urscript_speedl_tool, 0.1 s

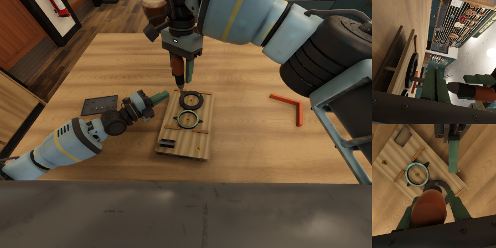R -14 285 357, -2 99 -14, -75 7 66, 50. L -81 378 360, 79 0 61, 0 -100 0, 2. Base. Camera 471, 0 86 51, 100 0 0

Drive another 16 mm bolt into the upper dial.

speedl(in_tool([0.000, 0.000, 0.000, 0.00, 0.00, 0.00]), a=5) # right
rq_move(140) # right
speedl(in_tool([0.000, 0.000, 0.000, 0.00, 0.00, 0.00]), a=5) # left
rq_move(255) # left
set_base([0.000, 0.000, 0.00])
